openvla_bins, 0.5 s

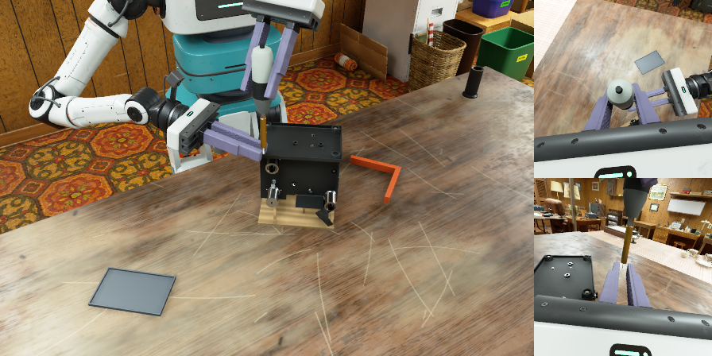R -17 -53 952, 91 36 -22, -40 58 -71, 14. L -14 -155 852, -29 95 13, -86 -32 40, 37. Base. Camera 798, -1 -78 -63

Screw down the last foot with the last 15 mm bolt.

124 126 129 128 128 128 23 128 128 128 128 128 128 53 128 128 128
